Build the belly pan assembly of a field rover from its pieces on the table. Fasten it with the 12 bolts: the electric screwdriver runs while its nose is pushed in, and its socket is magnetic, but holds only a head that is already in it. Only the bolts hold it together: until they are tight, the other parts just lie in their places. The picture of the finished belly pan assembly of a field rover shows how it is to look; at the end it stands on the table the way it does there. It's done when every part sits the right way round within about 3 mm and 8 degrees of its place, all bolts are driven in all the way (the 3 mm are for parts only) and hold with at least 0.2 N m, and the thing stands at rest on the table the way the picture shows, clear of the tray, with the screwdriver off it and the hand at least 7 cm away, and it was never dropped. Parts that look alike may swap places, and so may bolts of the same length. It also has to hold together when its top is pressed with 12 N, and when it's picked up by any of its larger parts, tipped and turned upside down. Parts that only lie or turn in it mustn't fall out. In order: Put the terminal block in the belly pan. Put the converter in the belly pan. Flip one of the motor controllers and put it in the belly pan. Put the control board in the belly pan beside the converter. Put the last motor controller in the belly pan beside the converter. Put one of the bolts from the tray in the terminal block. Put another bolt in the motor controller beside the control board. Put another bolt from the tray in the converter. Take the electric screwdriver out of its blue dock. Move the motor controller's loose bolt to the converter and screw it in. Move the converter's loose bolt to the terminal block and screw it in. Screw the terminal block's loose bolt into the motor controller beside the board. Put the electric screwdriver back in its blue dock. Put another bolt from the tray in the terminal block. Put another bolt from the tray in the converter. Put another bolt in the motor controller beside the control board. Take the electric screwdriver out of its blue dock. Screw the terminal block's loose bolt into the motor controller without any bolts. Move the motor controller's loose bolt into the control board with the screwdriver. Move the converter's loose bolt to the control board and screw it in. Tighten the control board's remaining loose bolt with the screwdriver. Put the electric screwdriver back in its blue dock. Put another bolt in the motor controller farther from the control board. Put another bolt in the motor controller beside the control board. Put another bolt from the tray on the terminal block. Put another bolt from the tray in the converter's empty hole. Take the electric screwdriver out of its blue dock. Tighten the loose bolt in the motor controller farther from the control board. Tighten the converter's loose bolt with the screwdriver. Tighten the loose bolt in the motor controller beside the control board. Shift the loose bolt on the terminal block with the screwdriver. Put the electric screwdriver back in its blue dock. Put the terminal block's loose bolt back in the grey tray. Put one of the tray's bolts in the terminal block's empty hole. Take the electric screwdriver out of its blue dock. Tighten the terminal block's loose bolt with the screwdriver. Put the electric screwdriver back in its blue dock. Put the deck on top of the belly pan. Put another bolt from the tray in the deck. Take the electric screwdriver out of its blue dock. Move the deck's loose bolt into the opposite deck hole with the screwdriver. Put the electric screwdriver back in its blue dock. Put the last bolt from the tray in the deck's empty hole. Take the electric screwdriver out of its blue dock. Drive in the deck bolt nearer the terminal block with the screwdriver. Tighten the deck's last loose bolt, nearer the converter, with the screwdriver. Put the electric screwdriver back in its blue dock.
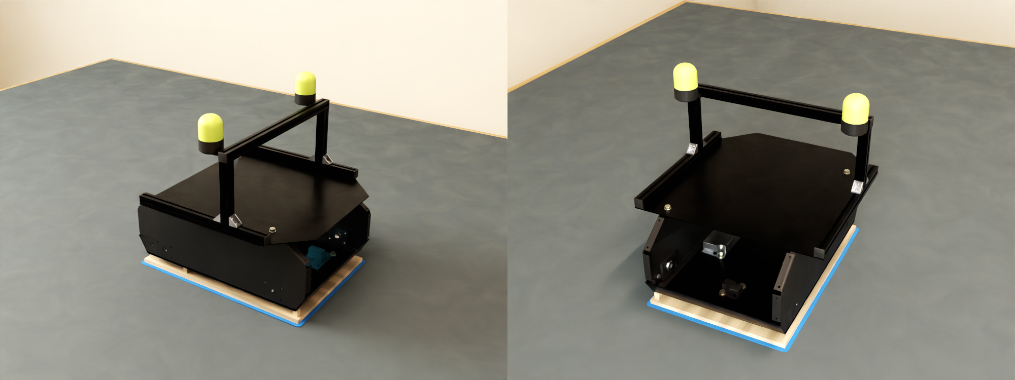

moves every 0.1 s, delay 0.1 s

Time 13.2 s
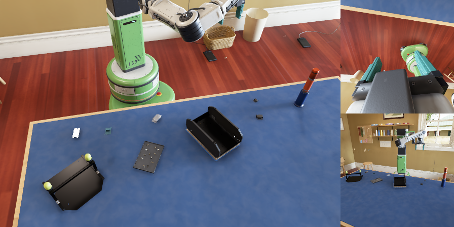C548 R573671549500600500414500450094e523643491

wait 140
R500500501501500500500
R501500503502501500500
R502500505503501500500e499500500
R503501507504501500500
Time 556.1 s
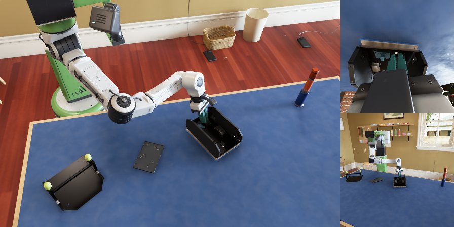C548 R546755465529594481555500583008e457694429

hold
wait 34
R500492500
R501478500
R501464499
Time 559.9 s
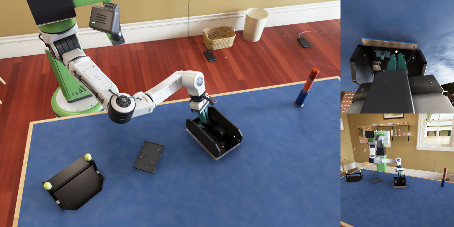C548 R546751464529594481555500583008e457692428

R500457500
R499459500
R499468501e503479497
R499480501
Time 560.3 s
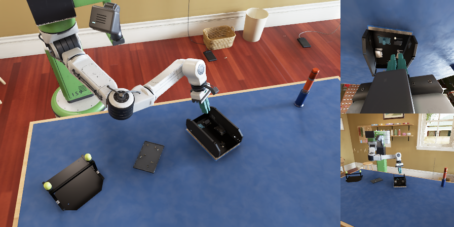C548 R546735464529594481555500583008e458683426

hold
hold
hold
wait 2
B500501500
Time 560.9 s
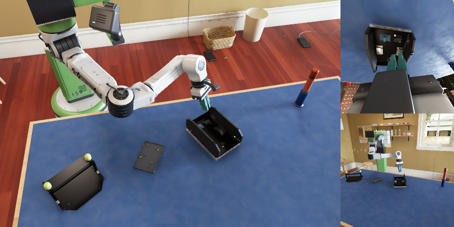C548 R545733465529594481555500583008e458682426

R500499500 B500504500
B500508500
B501511500
B501515500
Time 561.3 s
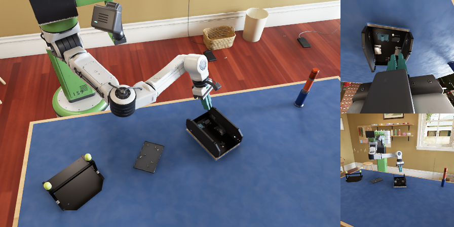C548 R548733466529594481555500583008e462682427

B501520500
B501524500
B501527501
B501531501
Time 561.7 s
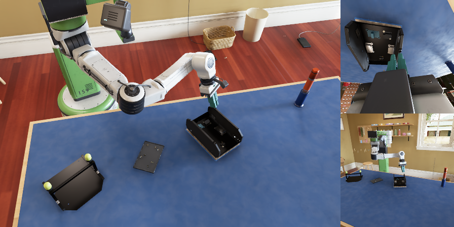C548 R556733469529594481555500583008e468682430

B501535500
B501538500
B502541500
B502545500
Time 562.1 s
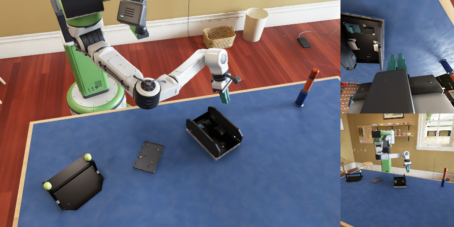C548 R571733476529594481555500583008e482682437

B502548501
B502550501
B502552500
B502554500
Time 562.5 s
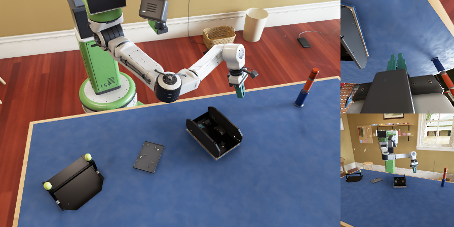C548 R591733486529594481555500584008e502682446

B502556501
B502558501
B502559501
B502560501
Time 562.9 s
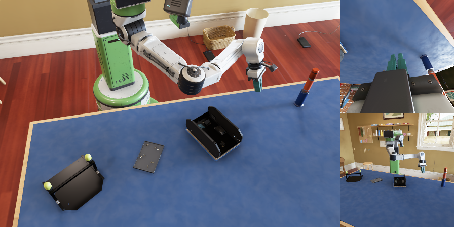C548 R615733497529594482555500584008e525682456

B503561500
B503562500
B502563501
B502563501
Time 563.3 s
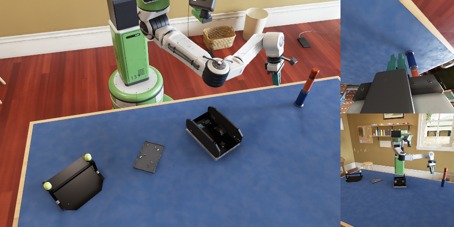C548 R640733508529594482555500584008e550682468

B502562500
B503561500
B503561501
B502560501
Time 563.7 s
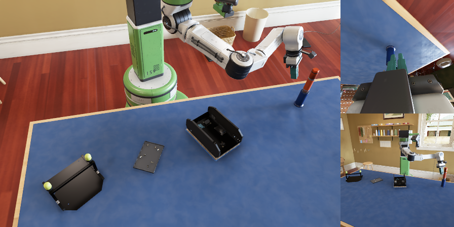C548 R665733520529594482554500584008e576682480

B502558501
B502557501
B502556500
B502553500
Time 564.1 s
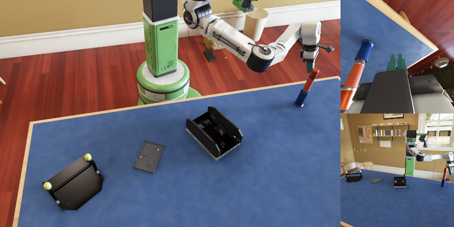C548 R692733533529594482554500584008e606682494

B502551501
B502549501
B502546500
B502542500
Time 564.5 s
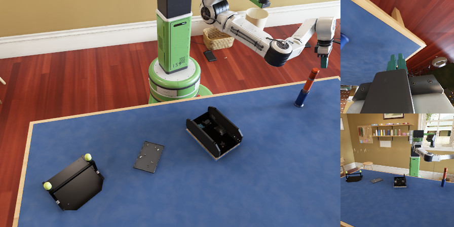C548 R712733542529594482554500584008e626682503

B501539501
B501537500
B501533500
B501529501
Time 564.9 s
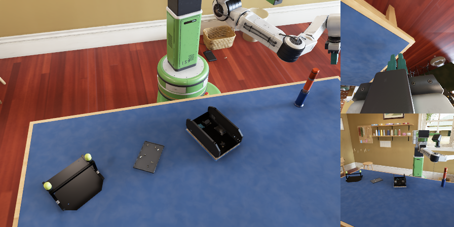C548 R726733549529594482554500584008e637682509

B501526500
B501522500
B501518500
B501514500
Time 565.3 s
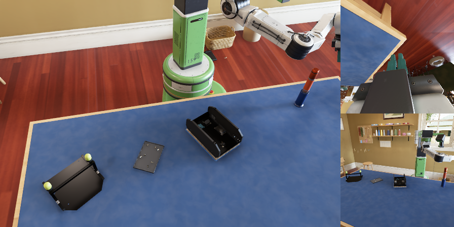C548 R736733554529594482554500584008e648682514

R500500500 B500510500
B500505500
hold
hold
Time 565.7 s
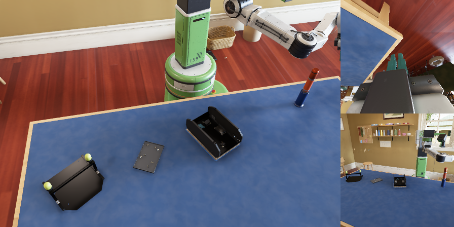C548 R739733555529594482554500584008e652682516

hold
hold
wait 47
B503501497
B509503492
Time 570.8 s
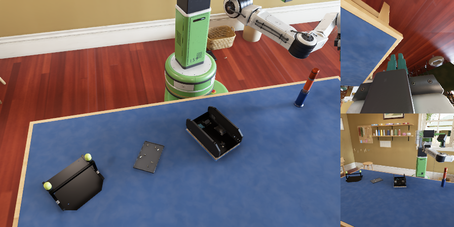C548 R739733555529594482554500584008e652682516

B516505488
B522507483
B526508478
B530509475
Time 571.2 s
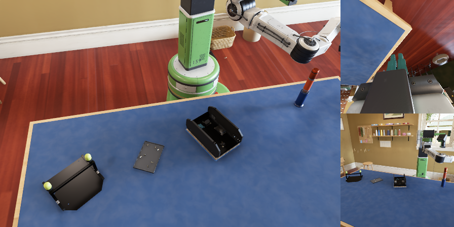C548 R740733540528594480558500581008e652682507

B534510473
B537511471
B538511469
B537511470
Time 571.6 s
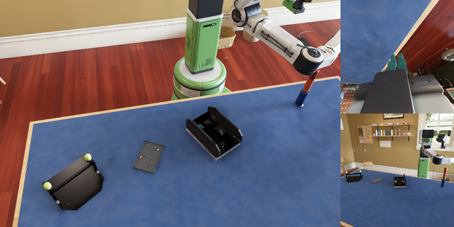C548 R740733508526594478566500575008e649682482

B535511472
B533510473
B529508476
B524507480
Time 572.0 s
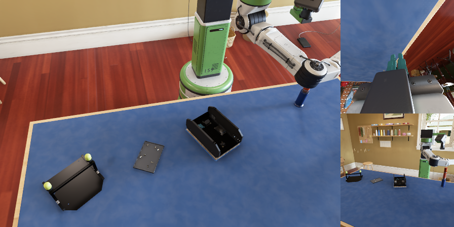C548 R738733482524594476572500570008e645682463

B518506485
B512504490
B506502495
hold
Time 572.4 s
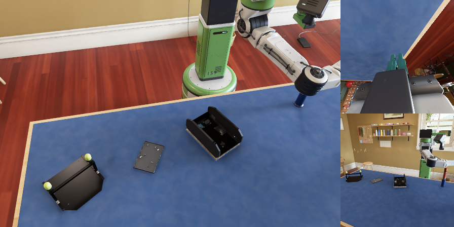C548 R736733472523594475574500567008e643682456

hold
hold
hold
hold
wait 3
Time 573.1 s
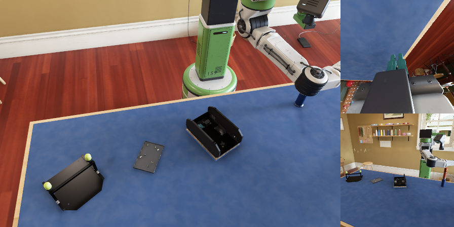C548 R736733472523594475574500567008e643682456

hold
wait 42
R500494500
R500481501
R498470496
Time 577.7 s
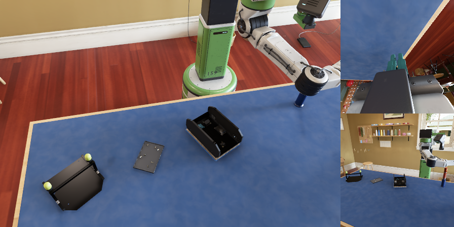C548 R737729472523594475574500567008e643680455

R492468482500501500500
R487474467501502500504
R484486457501503499500
R482496451
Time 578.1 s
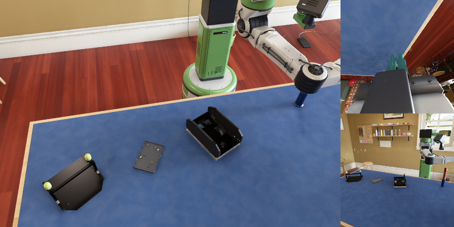C548 R733719462523594475575499566008e639675453

R481500449500502500500e473498488
R481499449501503499504
R481498450501503499497
R480499450500503499500
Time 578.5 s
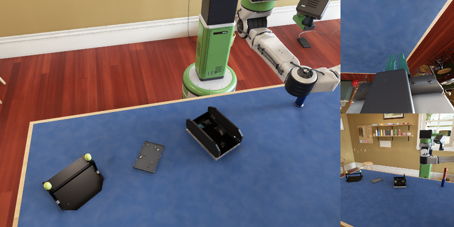C548 R724719438523594475578497563013e625675447

R478501452500503499500
R475500453500503499506e477498494
R471499455500503500500
R468499458500503500500
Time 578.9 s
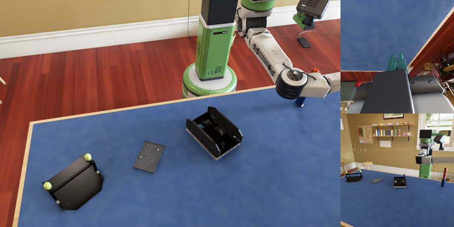C548 R715719420523594475580496560008e618675445

R465500461500503499500
R462499463499503499500
R459500466499504499500e467500497
R457500469499504499500
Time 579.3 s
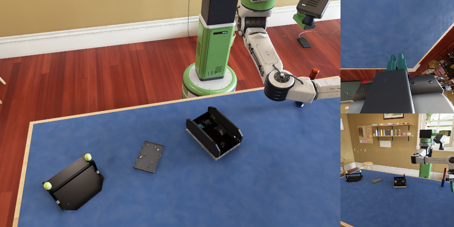C548 R697719401523594473583495555009e603676442

R454499472499503499500
R453499475498503500500
R452499478498503500500
R452500481499503499500e462501505
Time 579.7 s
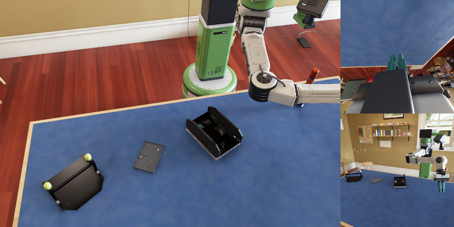C548 R680719391522593470585496552009e591677442

R451500483499503499500
R449499485498503499500
R447500486498503500500
R447499486498503500500
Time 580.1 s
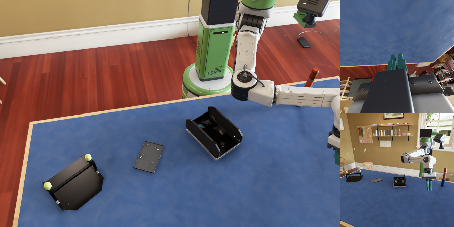C548 R658719384523592467588496548009e574678445

R449499485499503499500e465501512
R449499484499503499500
R448499484498503500500
R448499485498503499500
